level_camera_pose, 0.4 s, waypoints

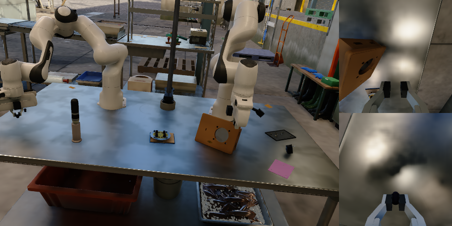R -746 649 1303, 0 100 0, 80 0 60, 11. L 343 511 1091, 0 100 1, -6 1 -100, 17. Camera 1460, 3 40 91, 100 -9 0
R313662576500600500580500560011 L586628523500600501494501400017

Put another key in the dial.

R322646578500600500570499572000 L586628523500600501495501400017
